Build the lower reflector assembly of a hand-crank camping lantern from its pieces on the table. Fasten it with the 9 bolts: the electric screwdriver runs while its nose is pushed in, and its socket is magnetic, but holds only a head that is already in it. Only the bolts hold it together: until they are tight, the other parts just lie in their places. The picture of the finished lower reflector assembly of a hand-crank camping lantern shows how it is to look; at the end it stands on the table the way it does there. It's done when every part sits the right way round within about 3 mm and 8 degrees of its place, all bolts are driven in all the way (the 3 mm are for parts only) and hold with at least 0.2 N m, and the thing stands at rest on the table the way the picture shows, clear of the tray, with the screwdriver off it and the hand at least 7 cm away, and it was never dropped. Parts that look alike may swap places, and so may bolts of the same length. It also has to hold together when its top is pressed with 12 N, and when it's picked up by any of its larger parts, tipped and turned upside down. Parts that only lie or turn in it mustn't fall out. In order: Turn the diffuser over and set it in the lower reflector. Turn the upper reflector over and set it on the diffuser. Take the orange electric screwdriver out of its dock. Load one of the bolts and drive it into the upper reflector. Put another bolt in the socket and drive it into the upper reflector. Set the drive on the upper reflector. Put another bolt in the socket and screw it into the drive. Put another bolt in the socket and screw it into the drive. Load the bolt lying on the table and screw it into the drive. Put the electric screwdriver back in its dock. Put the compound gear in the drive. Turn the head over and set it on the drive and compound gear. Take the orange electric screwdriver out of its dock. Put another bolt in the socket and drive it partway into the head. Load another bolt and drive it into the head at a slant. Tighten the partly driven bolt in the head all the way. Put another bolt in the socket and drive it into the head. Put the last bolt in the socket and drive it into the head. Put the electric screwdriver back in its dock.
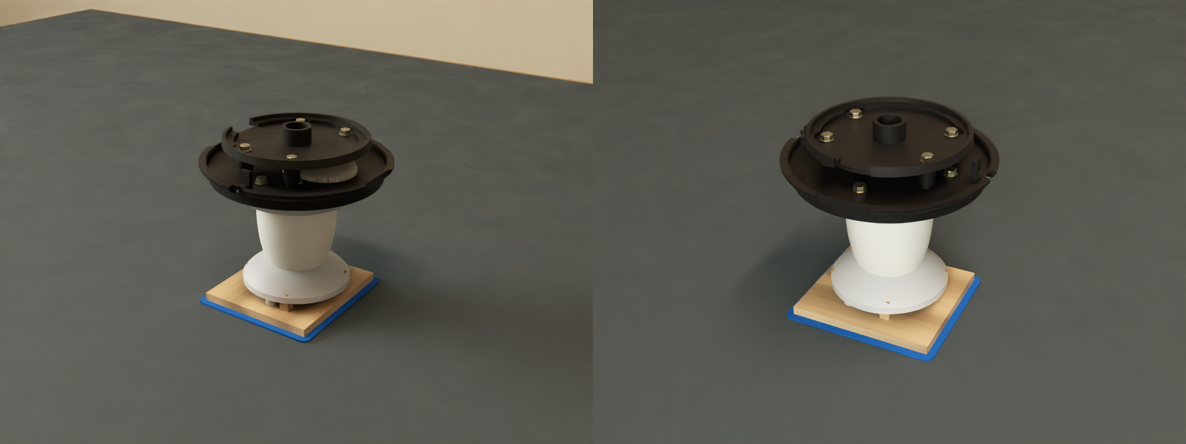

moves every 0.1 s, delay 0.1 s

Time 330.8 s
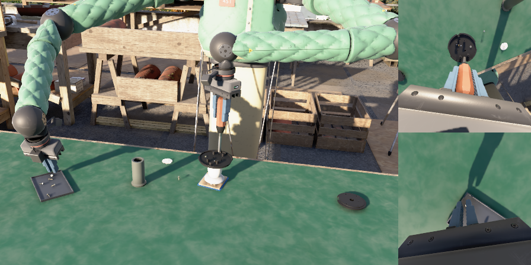C525 R386662513508594534598499480009e370561613 L518616515499600500436500577029e645549526

hold
hold
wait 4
L501500501
L501502501
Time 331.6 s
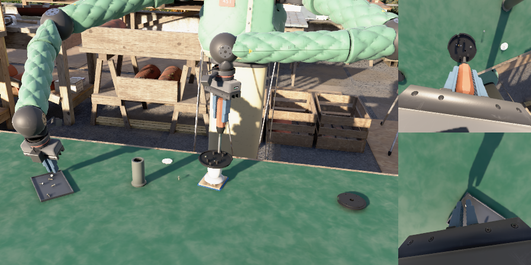C525 R386662513508594534598499481009e370561613 L518617515499600500436500577029e645549526

L501503502e495501499
L502502502
L502501501
L502501501
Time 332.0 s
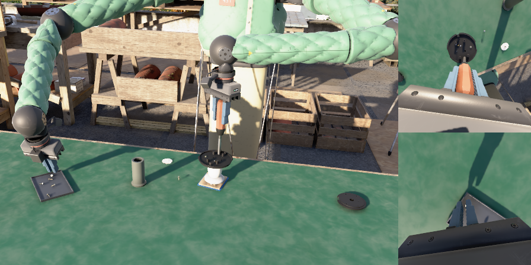C525 R386662513508594534598499481009e370560613 L518619516499600500436500577029e645549526

hold
L501500501
R501498501
hold
hold
hold
L501501501
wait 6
